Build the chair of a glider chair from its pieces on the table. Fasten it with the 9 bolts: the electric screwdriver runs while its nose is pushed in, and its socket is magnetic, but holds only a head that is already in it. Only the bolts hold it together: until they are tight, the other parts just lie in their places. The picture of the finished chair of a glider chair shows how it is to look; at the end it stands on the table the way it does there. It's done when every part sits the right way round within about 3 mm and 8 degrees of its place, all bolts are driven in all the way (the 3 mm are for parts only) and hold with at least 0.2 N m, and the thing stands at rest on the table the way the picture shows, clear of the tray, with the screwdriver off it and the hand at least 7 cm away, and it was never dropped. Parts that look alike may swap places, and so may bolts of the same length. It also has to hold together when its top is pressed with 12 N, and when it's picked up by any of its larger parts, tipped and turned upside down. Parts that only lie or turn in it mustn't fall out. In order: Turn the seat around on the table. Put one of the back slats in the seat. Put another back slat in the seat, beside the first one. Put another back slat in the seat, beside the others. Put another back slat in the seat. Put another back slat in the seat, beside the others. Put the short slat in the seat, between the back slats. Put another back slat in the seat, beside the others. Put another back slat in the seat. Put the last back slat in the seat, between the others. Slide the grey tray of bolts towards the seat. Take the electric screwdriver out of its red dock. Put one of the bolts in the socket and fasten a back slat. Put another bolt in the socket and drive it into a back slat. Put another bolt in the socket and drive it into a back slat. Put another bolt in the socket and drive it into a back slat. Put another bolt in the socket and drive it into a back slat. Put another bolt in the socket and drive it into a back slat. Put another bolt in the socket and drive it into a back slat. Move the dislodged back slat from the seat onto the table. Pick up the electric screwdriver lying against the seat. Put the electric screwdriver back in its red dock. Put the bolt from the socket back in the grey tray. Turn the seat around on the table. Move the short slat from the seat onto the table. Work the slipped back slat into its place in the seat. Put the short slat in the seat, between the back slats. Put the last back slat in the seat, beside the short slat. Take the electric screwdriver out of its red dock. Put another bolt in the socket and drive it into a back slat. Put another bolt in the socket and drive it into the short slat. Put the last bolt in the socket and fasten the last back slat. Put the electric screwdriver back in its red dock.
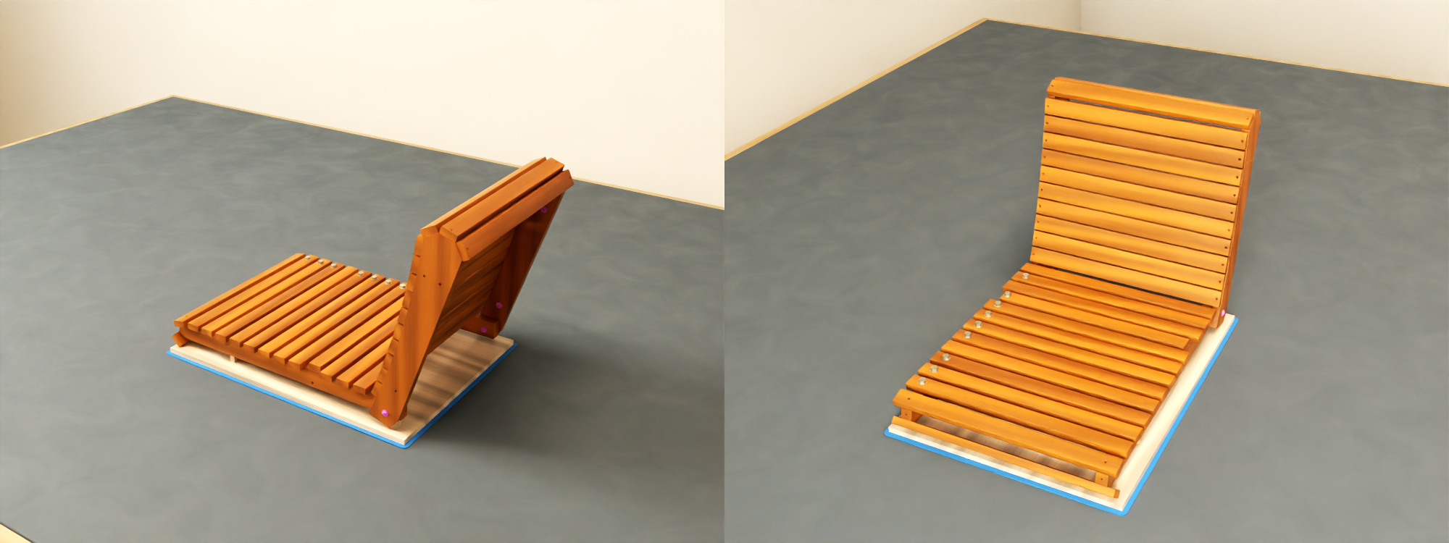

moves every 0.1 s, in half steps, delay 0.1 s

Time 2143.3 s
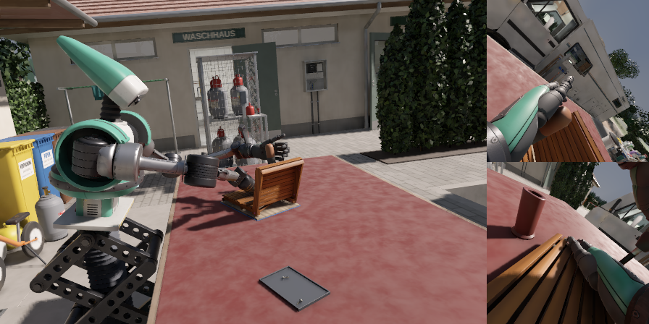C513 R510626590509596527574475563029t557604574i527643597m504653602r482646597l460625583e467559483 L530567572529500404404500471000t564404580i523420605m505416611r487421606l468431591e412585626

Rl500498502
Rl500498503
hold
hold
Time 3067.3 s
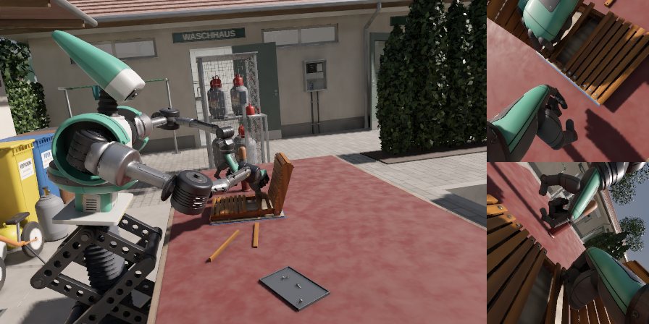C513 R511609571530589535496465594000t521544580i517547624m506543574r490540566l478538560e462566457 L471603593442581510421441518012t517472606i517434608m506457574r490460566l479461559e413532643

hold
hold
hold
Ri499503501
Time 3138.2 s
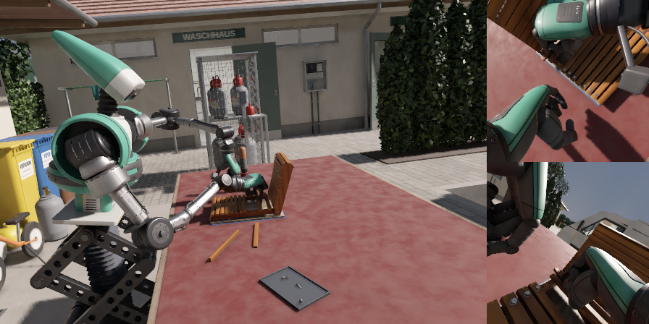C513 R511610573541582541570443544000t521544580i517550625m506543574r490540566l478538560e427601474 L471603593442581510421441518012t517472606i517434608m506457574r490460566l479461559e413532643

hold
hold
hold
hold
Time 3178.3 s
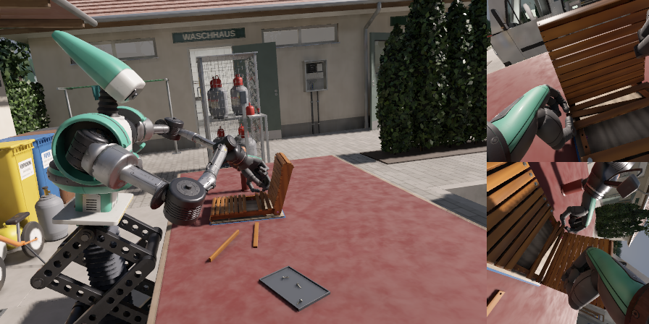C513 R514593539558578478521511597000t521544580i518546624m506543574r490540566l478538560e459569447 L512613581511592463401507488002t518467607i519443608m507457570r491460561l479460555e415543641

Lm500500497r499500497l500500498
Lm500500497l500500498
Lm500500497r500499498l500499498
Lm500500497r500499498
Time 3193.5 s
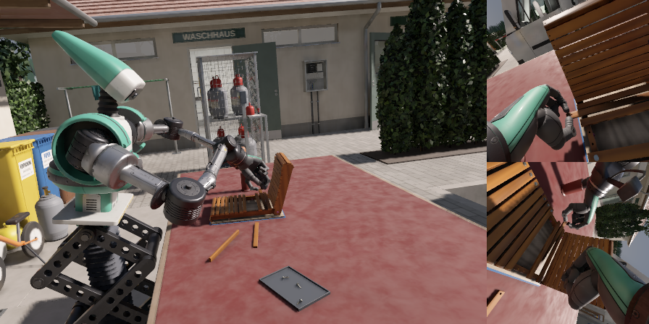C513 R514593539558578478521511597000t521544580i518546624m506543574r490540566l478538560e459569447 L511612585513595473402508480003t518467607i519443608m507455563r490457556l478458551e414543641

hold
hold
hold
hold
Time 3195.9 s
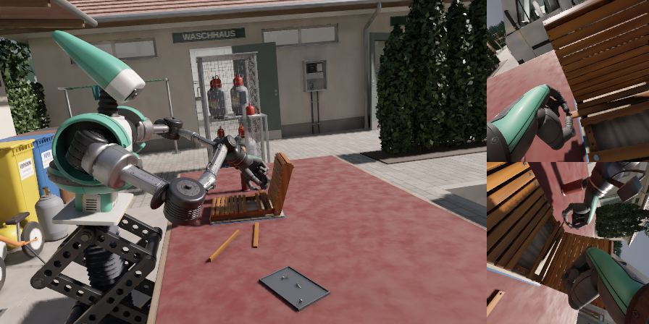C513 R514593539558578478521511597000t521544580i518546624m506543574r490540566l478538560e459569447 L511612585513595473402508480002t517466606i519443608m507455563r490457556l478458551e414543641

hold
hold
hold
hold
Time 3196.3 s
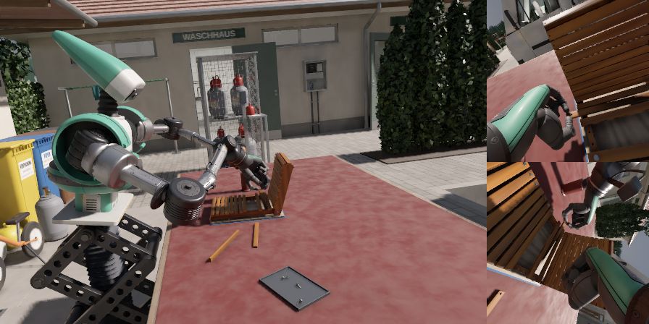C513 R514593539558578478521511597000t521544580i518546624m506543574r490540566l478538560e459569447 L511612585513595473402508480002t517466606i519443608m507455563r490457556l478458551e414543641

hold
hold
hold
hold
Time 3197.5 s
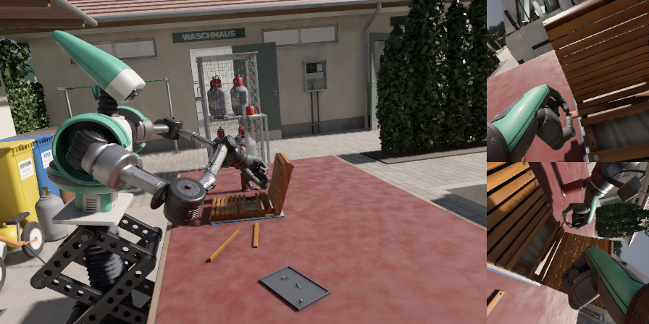C513 R514593539558578478521511597000t521544580i518546624m506543574r490540566l478538560e459569447 L511612585513595473402508480002t517466606i518442608m507455563r490457556l478458551e414543641

hold
hold
hold
hold
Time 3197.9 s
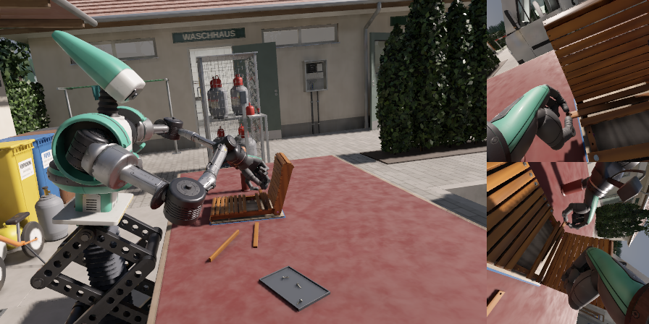C513 R514593539558578478521511597000t521544580i518546624m506543574r490540566l478538560e459569447 L511612585513595473402508480002t517466606i518442608m507455563r490457556l478458551e414543641

hold
hold
hold
hold
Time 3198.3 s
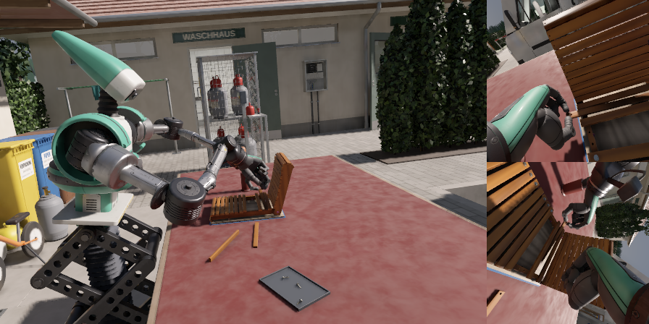C513 R514593539558578478521511597000t521544580i518546624m506543574r490540566l478538560e459569447 L511612585513595473402508480002t517466606i518442608m507455563r490457556l478458551e414543641

Li501505497
hold
hold
hold
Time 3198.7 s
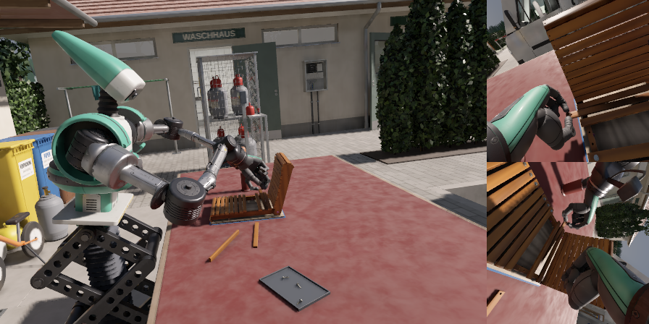C513 R514593539558578478521511597000t521544580i518546624m506543574r490540566l478538560e459569447 L511612585513595473402508480002t517466606i518442608m507455563r490457556l478458551e414543641

hold
hold
hold
hold
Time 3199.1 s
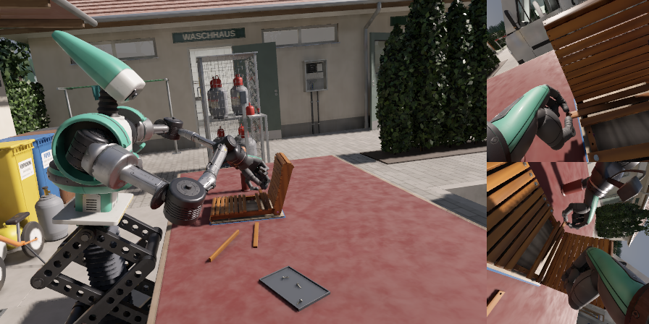C513 R514593539558578478521511597000t521544580i518546624m506543574r490540566l478538560e459569447 L511612585513595473402508480002t517466606i518442608m507455563r490457556l478458551e414543641

hold
hold
Lt500498499i500502499
Lt501500500i500501500
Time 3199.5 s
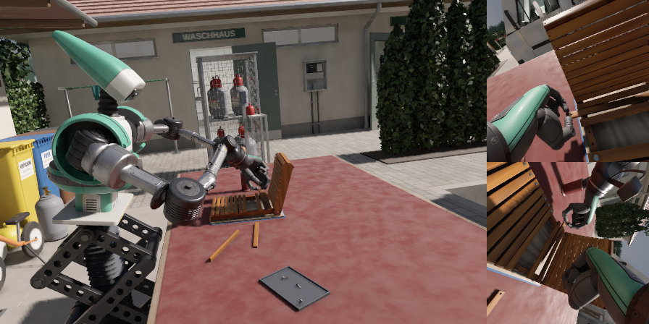C513 R514593539558578478521511597000t521544580i518546624m506543574r490540566l478538560e459569447 L511612585513595473402508480002t517466606i518442608m507455563r490457556l478458551e414543641

Lt500501500i500499500
Lt500502500i500498500
Lt500503500i500497500
Li499496500m500501504r500500503l500501503
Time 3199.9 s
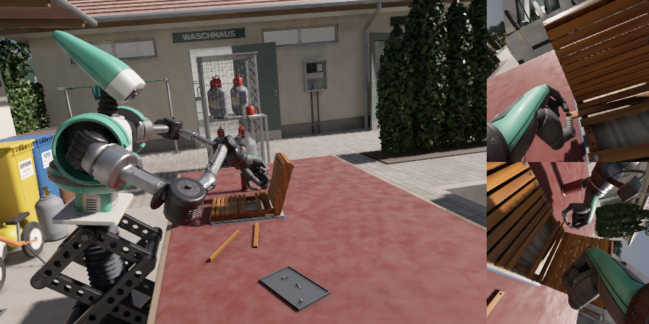C513 R514593539558578478521511597000t521544580i518546624m506543574r490540566l478538560e459569447 L511612585513595473402508480004t517468606i518441608m507455563r490457556l478458551e414543641

Lt500501500m500502507r500501504
Lm500501509r500502507l501502506
L500500500500502500500
L500500500499504502500m500499504r499500503l500500503
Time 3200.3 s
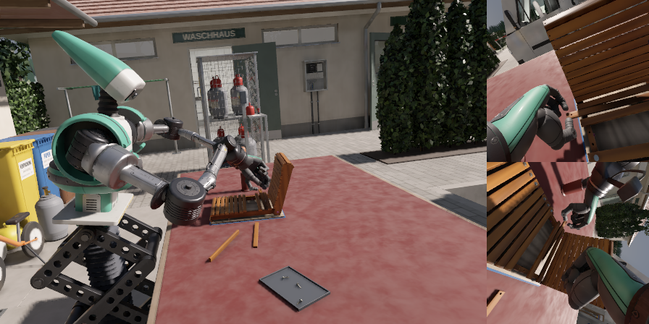C513 R514593539558578478521511597000t521544580i518546624m506543574r490540566l478538560e459569447 L511612585513595473402508480007t517469606i518438608m507457571r490459562l479460556e414543641

L502500501499508502500r500500502l500500502
L502500501499508502500m500500502r500500502l500500502
L501502503499506502500
Le503490499
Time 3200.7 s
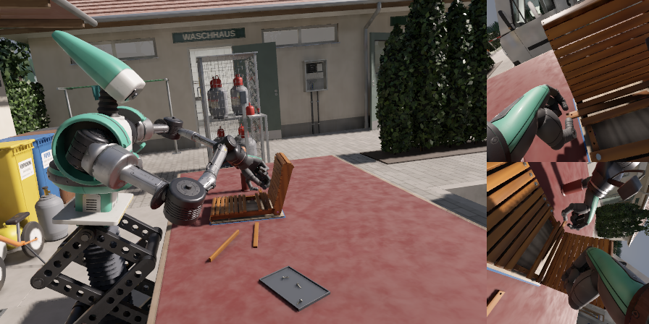C513 R514593539558578478521511597000t521544580i518546624m506543574r490540566l478538560e459569447 L511612585511595472401507484007t517469606i518437608m507457574r490459565l479460559e415543641

Lr500501501l500501501
hold
L498500499
Lt501495500i501505500
hold
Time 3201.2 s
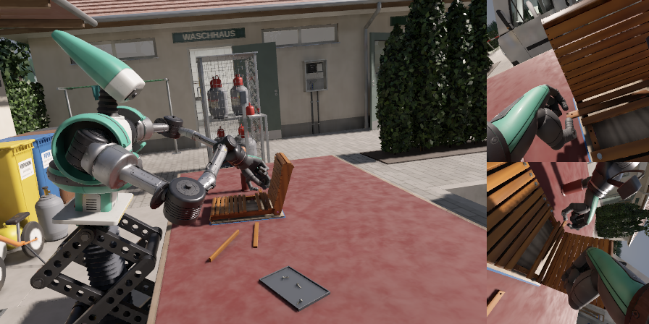C513 R514593539558578478521511597000t521544580i518546624m506543574r490540566l478538560e459569447 L511612585510595472401506485007t517469606i518437608m507457574r490460566l479461560e415541641

Lt500496500i501506500
Lt500498500i501506500
Lt500501499i500502498l500500499
Lt500498497i500504496m500500497r500499498l501499498
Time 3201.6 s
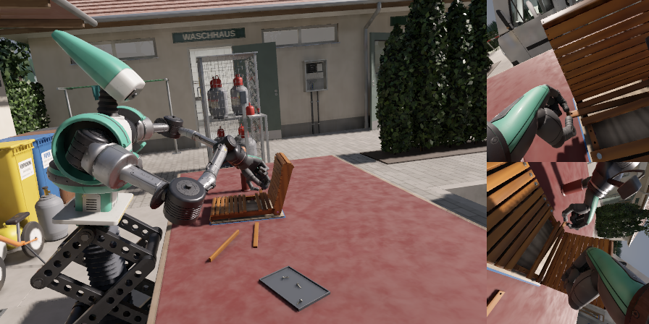C513 R514593539558578478521511597000t521544580i518546624m506543574r490540566l478538560e459569447 L511612585510595472401506485002t518466607i519442609m507457574r490460566l479461560e415541641

Lt500496497r500500497l501500497
Lt501494497i501504498m500500497r500500497l501499497
Lt500495498i501505498m500500497r500500497
Lm500500497r500500497l500500498
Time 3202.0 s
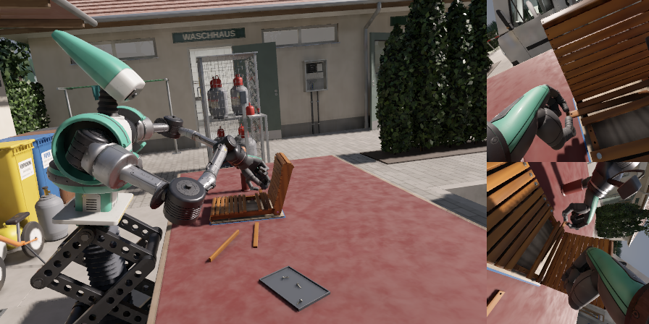C513 R514593539558578478521511597000t521544580i518546624m506543574r490540566l478538560e459569447 L511612585510595472401506485002t518466606i518442608m507457571r490460563l479461557e415542641

Lm500500497r500500497l500500498
Lm500500497r500500497l500500498
Lm500500497r500500497l500499498
Lm500500497l500499498
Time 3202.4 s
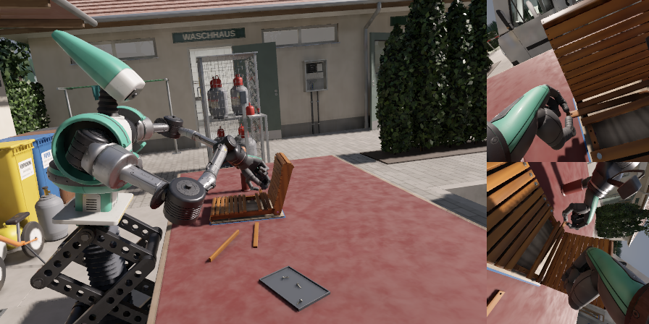C513 R514593539558578478521511597000t521544580i518546624m506543574r490540566l478538560e459569447 L511612585510595472401506485002t518466606i519442608m507457567r490460560l479460554e415541641

Lm500500497r500499498l500499498
Lm500499498l500499498
Lm500499498
Lr499499499l500499499
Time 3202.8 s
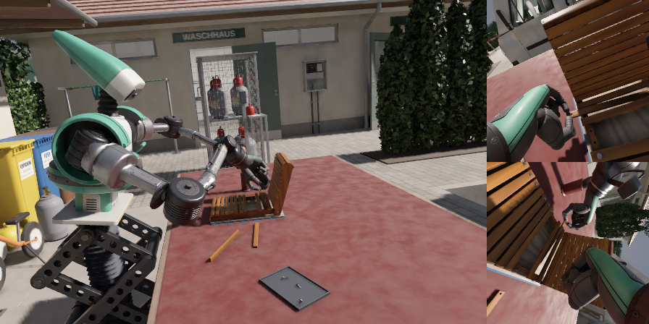C513 R514593539558578478521511597000t521544580i518546624m506543574r490540566l478538560e459569447 L511612585510595472401506485002t518466606i519442608m507456564r490459557l479459552e415542641

Lm500499499
Lr499499499
L500500500500502500500r500498499
L500500500500504500500
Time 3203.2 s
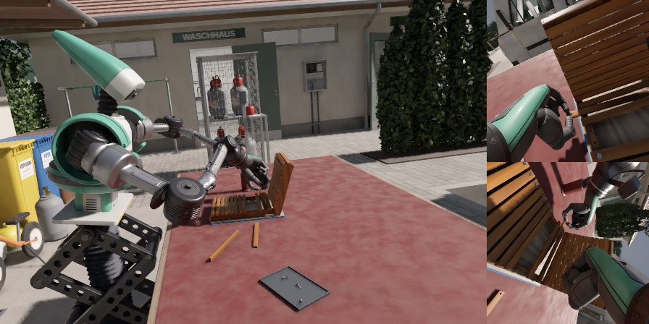C513 R514593539558578478521511597000t521544580i518546624m506543574r490540566l478538560e459569447 L511612585510595472401506485003t518466606i519442608m507455563r490458556l478458551e415542641

L500498500500508500500
L498498499500510500500
L500498500500508500500
L500498500500506500500
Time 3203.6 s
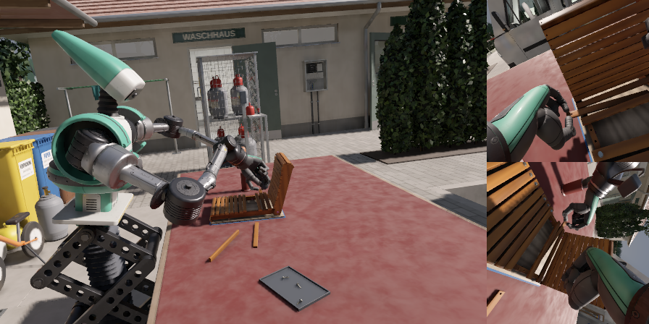C513 R514593539558578478521511597000t521544580i518546624m506543574r490540566l478538560e459569447 L511612585509595471401506489003t518466606i519442608m507455563r490457556l478458551e415541641

hold
hold
hold
hold
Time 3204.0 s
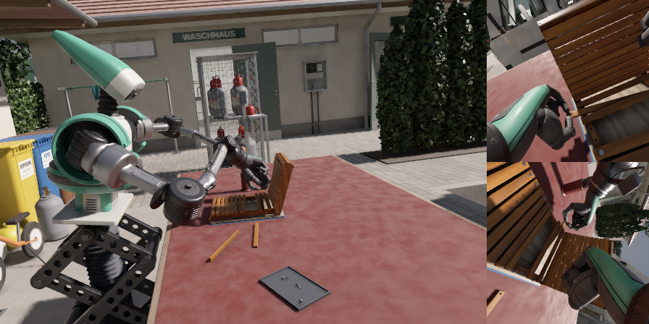C513 R514593539558578478521511597000t521544580i518546624m506543574r490540566l478538560e459569447 L511612585508595471400506492003t518466606i519443608m507455563r490457556l478458551e415541641

hold
hold
hold
hold
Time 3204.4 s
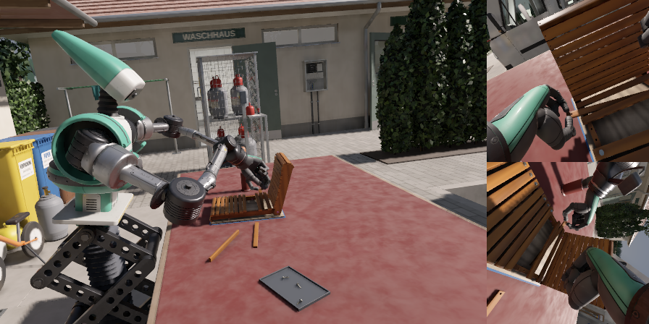C513 R514593539558578478521511597000t521544580i518546624m506543574r490540566l478538560e459569447 L511612585508595471400506492003t518466606i519443608m507455563r490457556l478458551e415541641

hold
hold
hold
hold
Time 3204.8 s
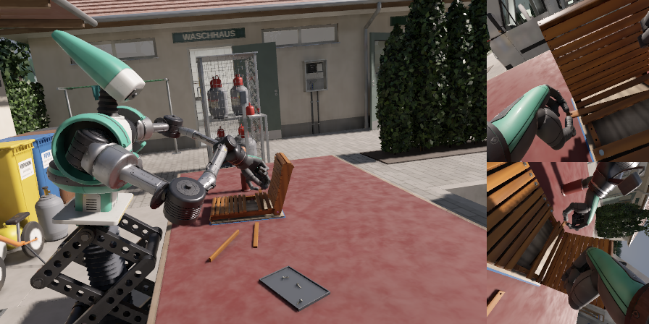C513 R514593539558578478521511597000t521544580i518546624m506543574r490540566l478538560e459569447 L511612585508595471400506492003t518466606i519442608m507455563r490457556l478458551e415541641

Lt501495498
hold
hold
hold
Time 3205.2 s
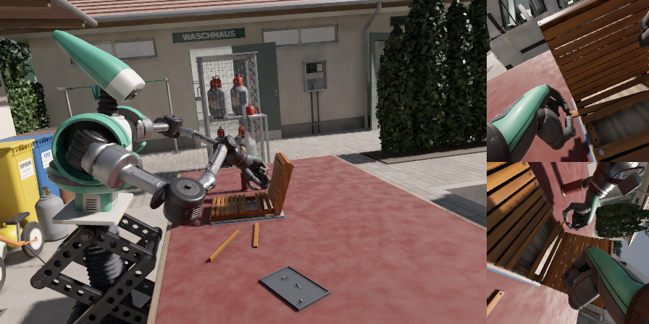C513 R514593539558578478521511597000t521544580i518546624m506543574r490540566l478538560e459569447 L511612585508595471400506492003t518466606i519443608m507455563r490457556l478458551e415541641

hold
hold
hold
hold
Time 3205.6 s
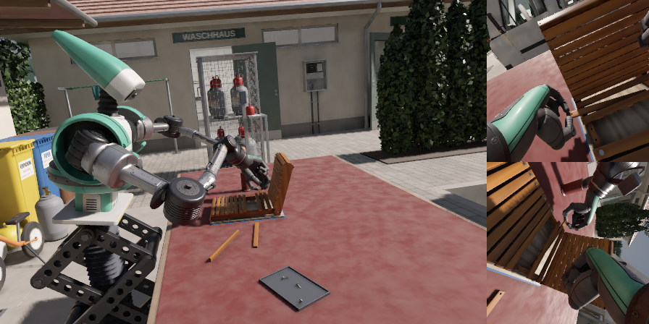C513 R514593539558578478521511597000t521544580i518546624m506543574r490540566l478538560e459569447 L511612585508595471400506492003t518466606i519443608m507455563r490457556l478458551e415541641

hold
Lt500495497
hold
hold
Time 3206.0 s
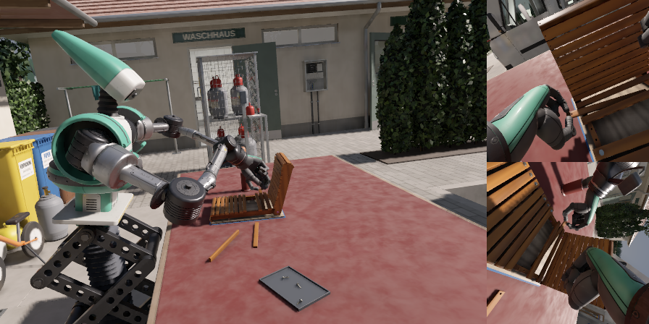C513 R514593539558578478521511597000t521544580i518546624m506543574r490540566l478538560e459569447 L511612585508595471400506492003t518466606i519443608m507455563r490457556l478458551e415541641

hold
hold
hold
hold
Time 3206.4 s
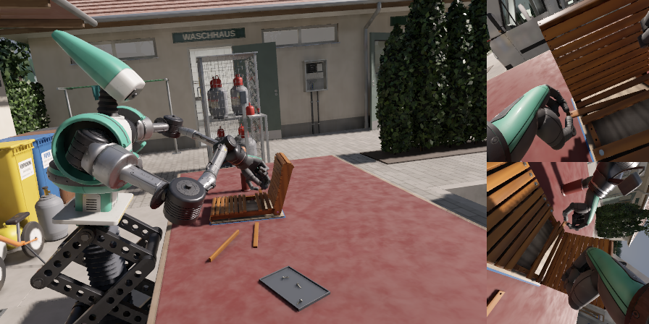C513 R514593539558578478521511597000t521544580i518546624m506543574r490540566l478538560e459569447 L511612585508595471400506492003t518466606i519443608m507455563r490457556l478458551e415541641

hold
hold
hold
hold
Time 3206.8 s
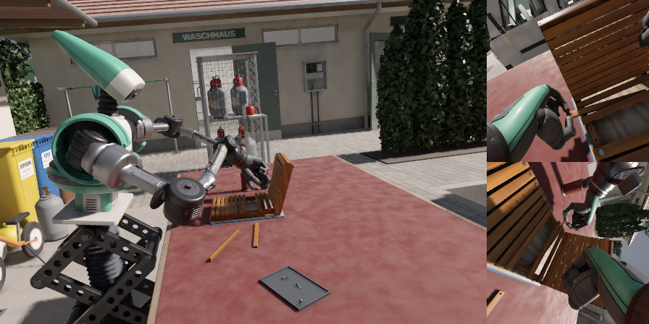C513 R514593539558578478521511597000t521544580i518546624m506543574r490540566l478538560e459569447 L511612585508595471400506492003t518466606i519443608m507455563r490457556l478458551e415541641

hold
hold
hold
hold
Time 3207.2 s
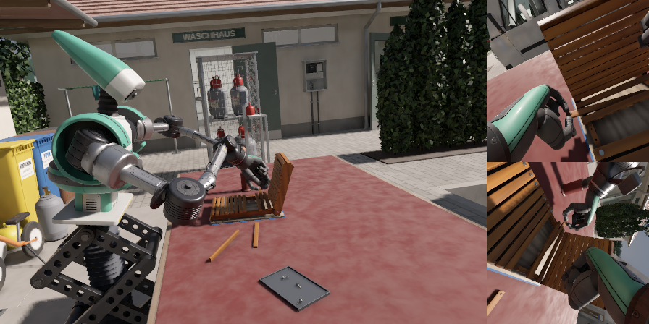C513 R514593539558578478521511597000t521544580i518546624m506543574r490540566l478538560e459569447 L511612585508595471400506492003t518466606i519443608m507455563r490457556l478458551e415541641

hold
hold
hold
hold
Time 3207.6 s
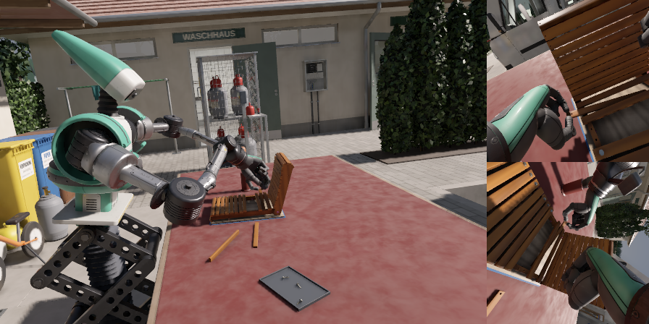C513 R514593539558578478521511597000t521544580i518546624m506543574r490540566l478538560e459569447 L511612585508595471400506492003t518466606i519443608m507455563r490457556l478458551e415541641

hold
hold
hold
hold
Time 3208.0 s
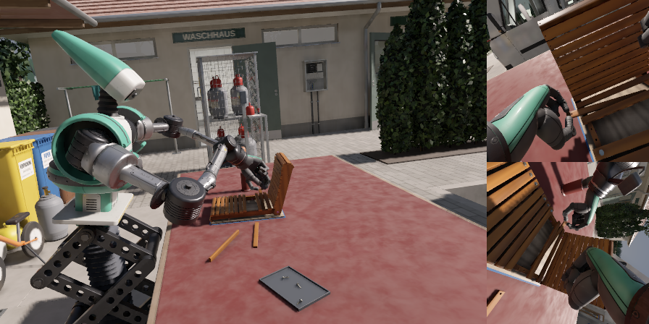C513 R514593539558578478521511597000t521544580i518546624m506543574r490540566l478538560e459569447 L511612585508595471400506492003t518466606i519443608m507455563r490457556l478458551e415541641

hold
hold
hold
hold
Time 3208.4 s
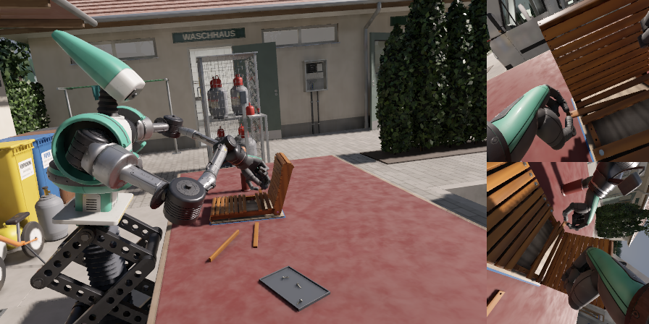C513 R514593539558578478521511597000t521544580i518546624m506543574r490540566l478538560e459569447 L511612585508595471400506492003t518466606i519443608m507455563r490457556l478458551e415541641

hold
hold
hold
hold
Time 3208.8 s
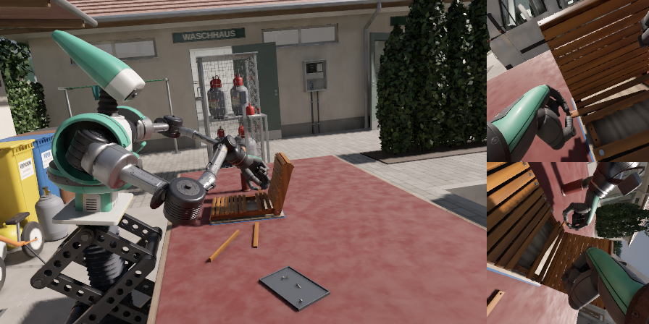C513 R514593539558578478521511597000t521544580i518546624m506543574r490540566l478538560e459569447 L511612585508595471400506492003t518466606i519443608m507455563r490457556l478458551e415541641

hold
hold
hold
hold
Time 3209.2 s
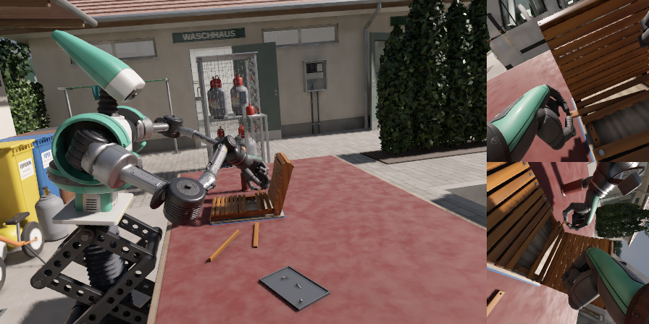C513 R514593539558578478521511597000t521544580i518546624m506543574r490540566l478538560e459569447 L511612585508595471400506492003t518466606i519443608m507455563r490457556l478458551e415541641

hold
hold
hold
hold
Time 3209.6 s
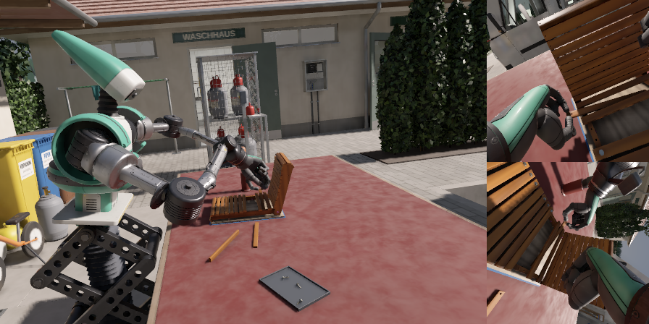C513 R514593539558578478521511597000t521544580i518546624m506543574r490540566l478538560e459569447 L511612585508595471400506492003t518466606i519443608m507455563r490457556l478458551e415541641

hold
hold
hold
hold
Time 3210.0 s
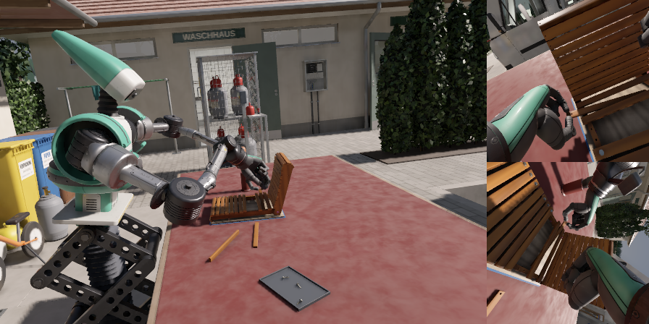C513 R514593539558578478521511597000t521544580i518546624m506543574r490540566l478538560e459569447 L511612585508595471400506492003t518466606i519443608m507455563r490457556l478458551e415541641

hold
hold
hold
hold
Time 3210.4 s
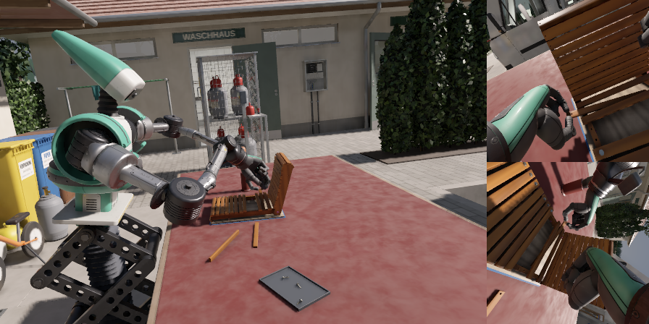C513 R514593539558578478521511597000t521544580i518546624m506543574r490540566l478538560e459569447 L511612585508595471400506492003t518466606i519443608m507455563r490457556l478458551e415541641

hold
hold
hold
hold
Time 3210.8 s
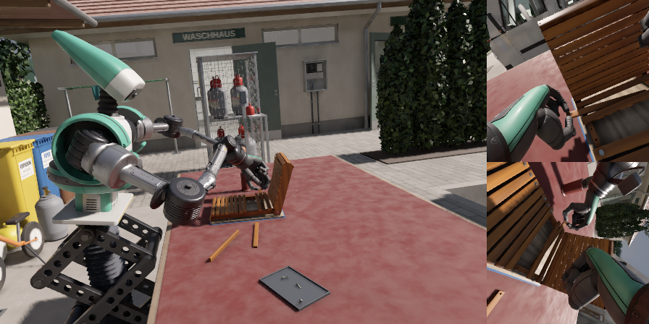C513 R514593539558578478521511597000t521544580i518546624m506543574r490540566l478538560e459569447 L511612585508595471400506492003t518466606i519443608m507455563r490457556l478458551e415541641

hold
hold
hold
hold
